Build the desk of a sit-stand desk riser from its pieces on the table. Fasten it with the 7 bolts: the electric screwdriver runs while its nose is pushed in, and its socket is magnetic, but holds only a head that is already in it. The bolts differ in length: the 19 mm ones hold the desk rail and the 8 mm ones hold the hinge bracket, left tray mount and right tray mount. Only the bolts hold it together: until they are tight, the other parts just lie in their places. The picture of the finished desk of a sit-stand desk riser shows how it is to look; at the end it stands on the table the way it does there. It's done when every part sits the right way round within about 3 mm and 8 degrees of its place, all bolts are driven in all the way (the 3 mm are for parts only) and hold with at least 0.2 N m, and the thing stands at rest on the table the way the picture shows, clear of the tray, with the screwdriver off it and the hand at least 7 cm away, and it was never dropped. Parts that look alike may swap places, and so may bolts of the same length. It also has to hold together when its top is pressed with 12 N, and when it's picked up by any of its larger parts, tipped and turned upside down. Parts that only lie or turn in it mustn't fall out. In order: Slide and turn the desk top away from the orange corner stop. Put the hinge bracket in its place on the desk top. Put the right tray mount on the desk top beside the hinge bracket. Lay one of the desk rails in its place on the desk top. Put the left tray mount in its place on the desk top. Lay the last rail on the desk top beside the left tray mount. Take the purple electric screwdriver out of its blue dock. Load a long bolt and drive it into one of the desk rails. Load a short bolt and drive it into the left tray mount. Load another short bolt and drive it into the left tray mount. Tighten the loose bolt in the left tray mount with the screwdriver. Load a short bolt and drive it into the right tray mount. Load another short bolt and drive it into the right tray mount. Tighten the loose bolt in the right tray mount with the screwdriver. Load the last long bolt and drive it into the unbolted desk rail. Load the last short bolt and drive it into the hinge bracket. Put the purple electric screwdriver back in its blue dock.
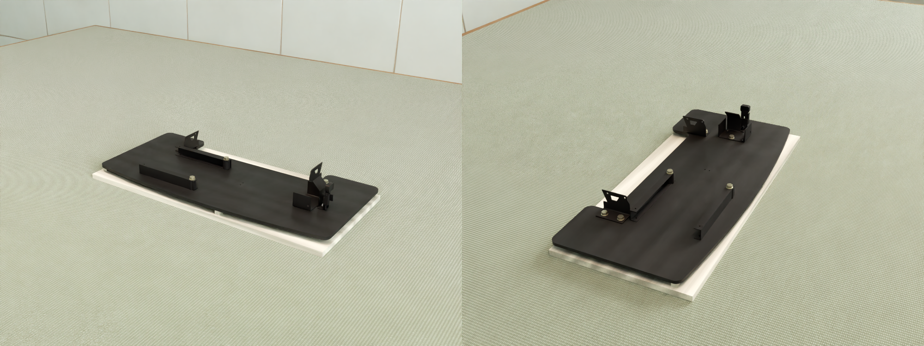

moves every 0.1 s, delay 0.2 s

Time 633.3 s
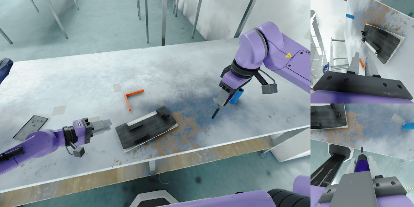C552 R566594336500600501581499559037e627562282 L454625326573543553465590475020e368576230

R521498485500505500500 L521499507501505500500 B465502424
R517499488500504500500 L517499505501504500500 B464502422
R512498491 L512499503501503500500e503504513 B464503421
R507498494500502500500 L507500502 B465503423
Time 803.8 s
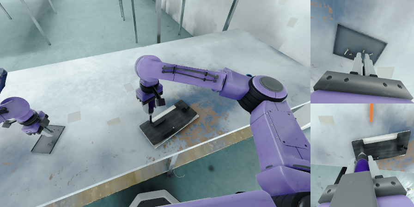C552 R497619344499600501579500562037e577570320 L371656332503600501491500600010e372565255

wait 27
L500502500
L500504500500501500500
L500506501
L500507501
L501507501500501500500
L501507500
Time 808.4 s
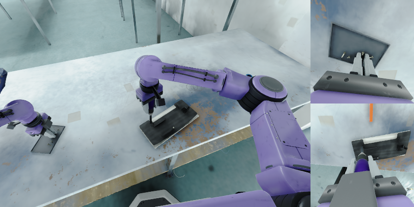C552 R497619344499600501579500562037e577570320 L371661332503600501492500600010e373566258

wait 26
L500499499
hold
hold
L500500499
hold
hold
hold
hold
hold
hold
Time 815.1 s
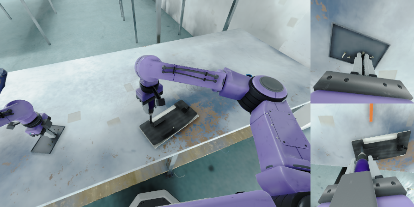C552 R497619344499600501579500562037e577570320 L371661332503600501492500600005e373566258

hold
hold
hold
L500500500
L500500500500500500509
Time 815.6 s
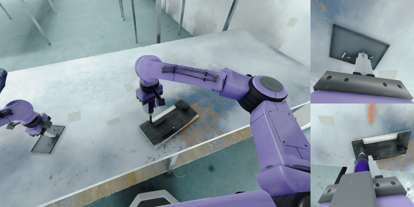C552 R497619344499600501579500562037e577570320 L371661332503600501492500600001e373566258

hold
hold
L500500500500500500509
hold
hold
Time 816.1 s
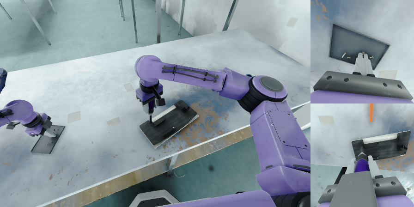C552 R497619344499600501579500562037e577570320 L371661332503600500492500600002e373566258

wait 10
L501497499500500500508
L501491500
L500485500
L500481500
L500482499
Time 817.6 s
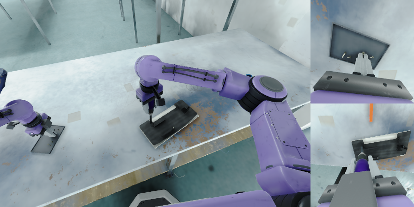C552 R497619344499600501579500562037e577570320 L371660332503600500492500600002e373566258

L500488499
hold
hold
hold
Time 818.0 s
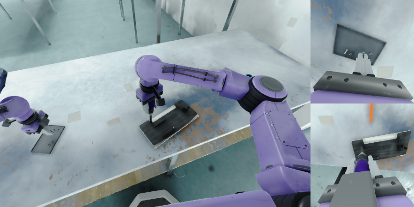C552 R497619344499600501579500562037e577570320 L371655332503600501492500600002e372564256

hold
hold
hold
hold
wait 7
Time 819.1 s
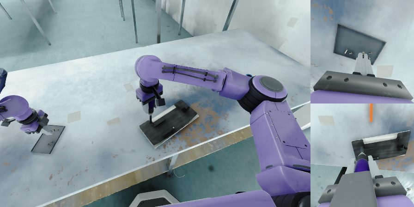C552 R497619344499600501579500562037e577570320 L371654332503600500492500600002e372564256

hold
hold
hold
hold
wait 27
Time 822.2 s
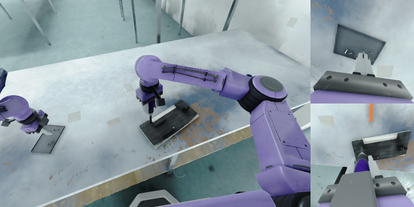C552 R497619344499600501579500562037e577570320 L371654332503600500492500600002e372564256

hold
hold
hold
hold
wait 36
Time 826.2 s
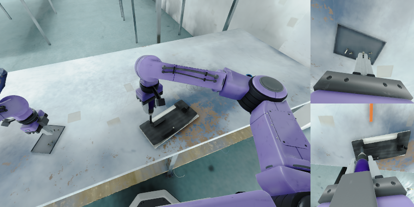C552 R497619344499600501579500562037e577570320 L371654332503600500492500600002e372564256

hold
hold
hold
hold
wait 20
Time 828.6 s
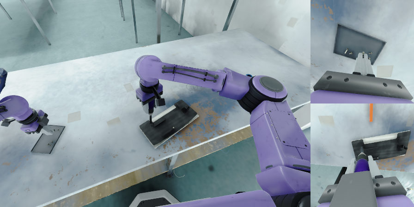C552 R497619344499600501579500562037e577570320 L371654332503600500492500600002e372564256

hold
hold
hold
hold
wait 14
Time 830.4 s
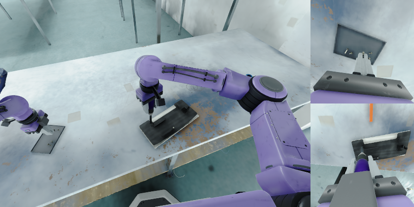C552 R497619344499600501579500562037e577570320 L371654332503600500492500600002e372564256

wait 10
R501500499
R502502498
R502504498
R503505498
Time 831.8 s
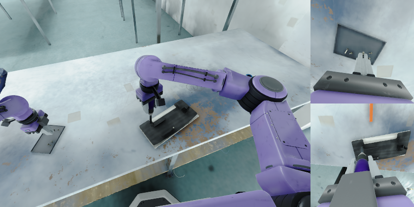C552 R497619344499600501579500562037e577570320 L371654332503600500492500600002e372564256

R503505498
R503506498
R502506499
R501507499
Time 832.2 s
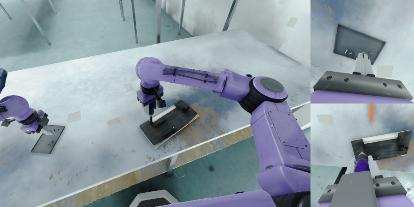C552 R497621344499600501579500562037e578571320 L371654332503600500492500600002e372564256

R501506499
R500505499
R500504499
R500499500
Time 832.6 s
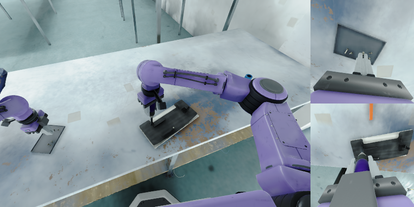C552 R498623344499600501579500562037e579572320 L371654332503600500492500600002e372564256

hold
hold
R500499500
hold
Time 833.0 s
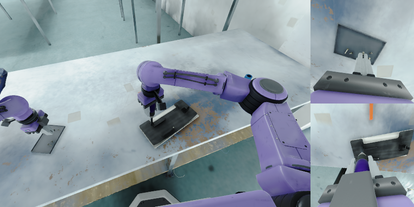C552 R498623344499600501579500562037e578572320 L371654332503600501492500600002e372564256

hold
hold
hold
hold
